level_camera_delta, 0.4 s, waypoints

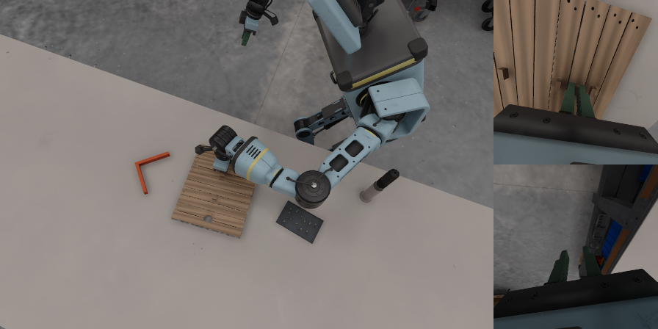R 30 883 993, -24 97 -3, -4 -4 -100, 28. L -36 1016 470, 0 100 1, 27 -1 96, 7. Base. Camera 1811, 4 90 43, 100 -5 0

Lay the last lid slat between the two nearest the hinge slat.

L500503500500500500493 B500500500
